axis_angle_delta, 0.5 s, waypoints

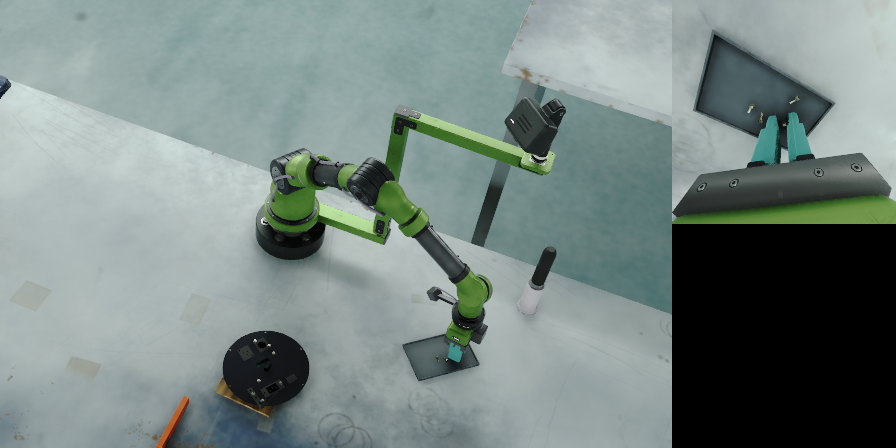R 164 477 776, 1 3 -100, -99 15 0, 15. Camera 1297 494 2383, -64 -19 -75, -37 92 9

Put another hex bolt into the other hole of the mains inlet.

position: -0.2 -0.9 0.1; rotation: 0.04 0.49 -0.87 0.1; gripper: 1.0
